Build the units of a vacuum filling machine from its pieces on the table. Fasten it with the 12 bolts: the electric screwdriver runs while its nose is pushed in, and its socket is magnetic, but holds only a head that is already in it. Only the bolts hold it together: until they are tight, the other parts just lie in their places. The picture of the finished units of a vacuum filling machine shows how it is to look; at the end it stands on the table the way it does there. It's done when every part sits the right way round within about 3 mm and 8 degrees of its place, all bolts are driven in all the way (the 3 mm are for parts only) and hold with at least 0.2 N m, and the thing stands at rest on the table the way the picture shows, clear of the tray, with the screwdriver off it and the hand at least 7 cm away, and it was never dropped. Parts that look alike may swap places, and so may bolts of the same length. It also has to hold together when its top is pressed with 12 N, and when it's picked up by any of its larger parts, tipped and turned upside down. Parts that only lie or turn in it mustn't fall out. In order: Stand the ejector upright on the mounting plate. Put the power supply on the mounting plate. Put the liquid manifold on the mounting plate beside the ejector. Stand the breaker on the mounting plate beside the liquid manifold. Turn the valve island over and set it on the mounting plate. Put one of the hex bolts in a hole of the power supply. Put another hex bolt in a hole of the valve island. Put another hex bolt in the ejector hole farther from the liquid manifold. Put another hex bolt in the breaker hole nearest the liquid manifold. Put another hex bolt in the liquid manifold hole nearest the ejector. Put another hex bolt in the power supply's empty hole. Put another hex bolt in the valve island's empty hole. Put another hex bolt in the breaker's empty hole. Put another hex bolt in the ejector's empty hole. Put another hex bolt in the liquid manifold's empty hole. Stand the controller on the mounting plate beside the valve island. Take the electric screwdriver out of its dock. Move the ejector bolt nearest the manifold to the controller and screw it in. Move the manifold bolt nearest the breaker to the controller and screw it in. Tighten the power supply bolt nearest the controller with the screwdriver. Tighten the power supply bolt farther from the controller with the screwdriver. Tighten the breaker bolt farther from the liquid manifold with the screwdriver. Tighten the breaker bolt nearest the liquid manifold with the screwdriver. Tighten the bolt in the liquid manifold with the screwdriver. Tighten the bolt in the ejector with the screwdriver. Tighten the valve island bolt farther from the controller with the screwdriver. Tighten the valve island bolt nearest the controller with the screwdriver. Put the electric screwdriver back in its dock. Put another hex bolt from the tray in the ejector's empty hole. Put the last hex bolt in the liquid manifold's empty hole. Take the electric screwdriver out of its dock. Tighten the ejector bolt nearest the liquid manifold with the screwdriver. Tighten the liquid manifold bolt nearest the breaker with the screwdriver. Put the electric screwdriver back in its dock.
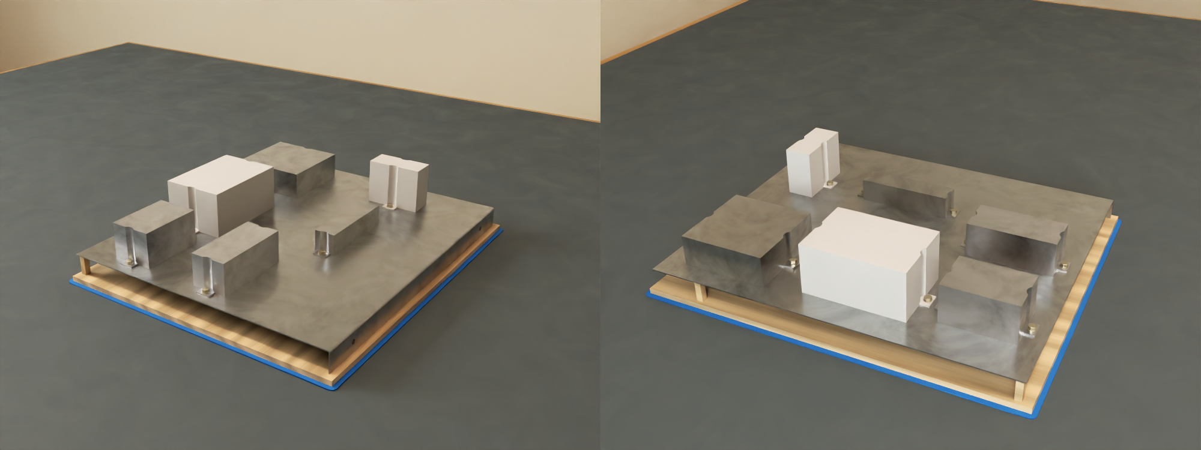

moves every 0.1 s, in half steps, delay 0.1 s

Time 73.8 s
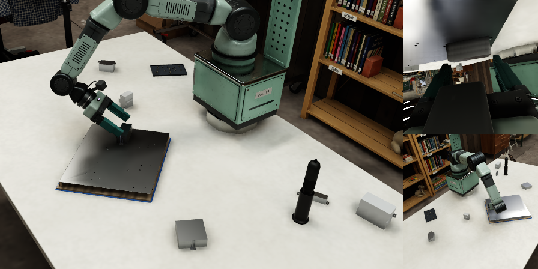C534 R451710567580559491511500599081e454613593

R542492432497460520504
R548504423496456522500
R548508421496454524500
R551508415494452523500
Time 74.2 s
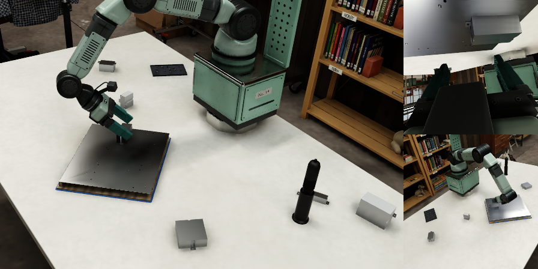C534 R460708552570570512481502598085e464606576

R549508419492454523504
R552506414490454523500
R547504417488454520506
R547504415486454520500
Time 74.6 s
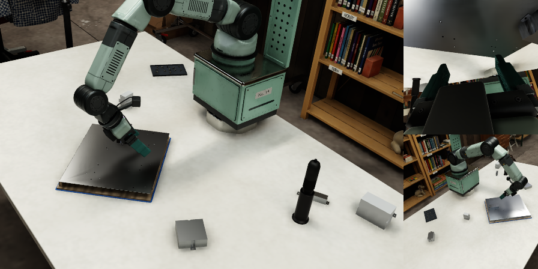C534 R471710533550582529447502585091e478603561

R545506414485454518500
R548506409481454517500
R548506411479454515500
R550504409479454515500
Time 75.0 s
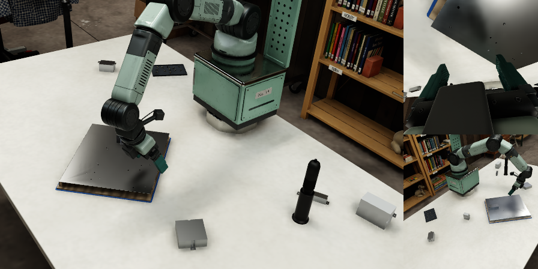C534 R481711514527591532421502561091e491603550

R550506411480454513503
R552506410478454510500
R551504407476454508500
R553504406477454506500
